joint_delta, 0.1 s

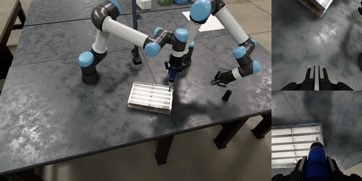R joints 46 22 76 99 91 -104, 415 141 259, 0 -2 -100, 50 87 -1, 38. L joints -36 13 110 82 76 57, 456 468 120, -37 -58 -73, -89 0 45, 7. Camera 1227 -321 1076, -65 16 -74, 24 97 0

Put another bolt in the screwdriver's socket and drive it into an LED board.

R500500512512501500463 L458436547560565598502
